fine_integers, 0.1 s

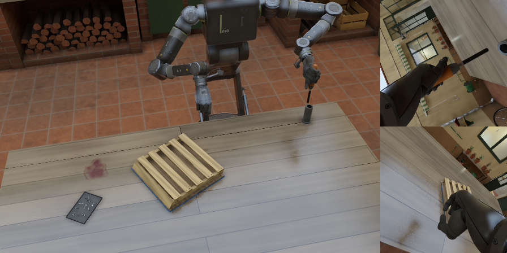R 475 -226 154, 0 -1 -100, 100 0 0, 2, tips 17 34 107, 18 60 108, 6 43 74, -10 40 66, -22 39 60. L 507 339 281, 76 60 -26, -62 79 3, 0, tips 64 -97 78, 22 -54 93, 5 -45 85, -11 -41 78, -30 -53 78. Base. Camera 1901 -498 1415, -73 9 -68, 17 99 -4
47484,-22618,15430,22184,22153,-71,208,1724,3439,10654,1843,5973,10762,637,4320,7387,-985,3987,6639,-2156,3920,5997,50719,33871,28112,-5869,17670,4902,0,6422,-9652,7848,2189,-5379,9323,504,-4497,8455,-1135,-4143,7762,-3010,-5300,7811,0,0,0

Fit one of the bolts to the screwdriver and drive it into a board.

47490,-22621,15387,22186,22159,-74,227,1802,3368,10590,1840,5972,10765,635,4328,7407,-990,3986,6645,-2136,3922,6009,51004,29098,29052,-6183,17642,5099,0,6432,-9536,8008,2188,-5153,8950,504,-4393,7955,-1139,-4091,7499,-2911,-5235,7741,2,1,0
